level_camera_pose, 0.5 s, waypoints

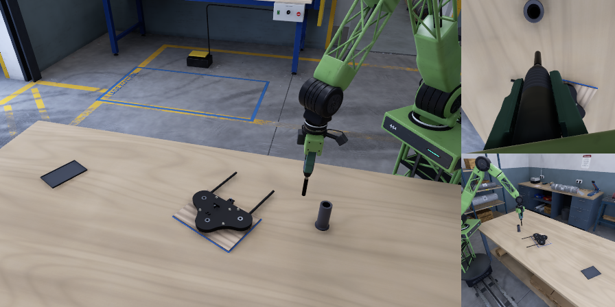R 237 695 887, -2 100 0, -15 0 -99, 30. Base. Camera 923, 0 59 81, 100 0 0
R559674472498600500485500401030 B500500500

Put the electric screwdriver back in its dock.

R577671466499600501485501401015
